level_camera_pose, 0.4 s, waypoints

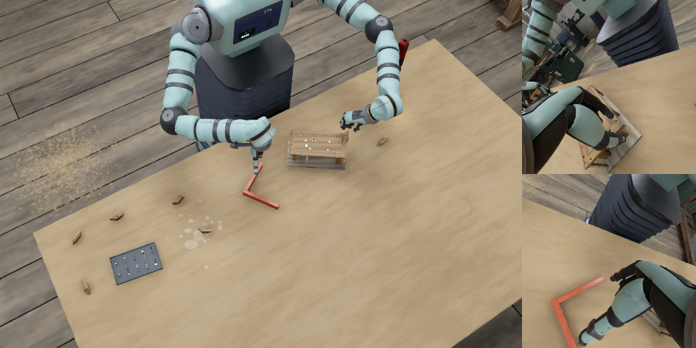R -11 1367 871, -2 92 -38, 8 38 92, 60, tips 13 -11 103, 13 88 104, 5 36 62. L 306 1387 1024, 1 100 7, 98 0 -20, 16, tips 13 -20 105, 13 -59 105, 5 -36 62. Base. Camera 1492, 0 86 52, 100 0 0
R497842468498592462508538592060t500500500i500500500m500500500 L576847506501600507598500480016t500500500i500500500m500500500 B500500500

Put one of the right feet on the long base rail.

Rt500501500i500501500 L583846520510599510580498440017t500501500i500499500
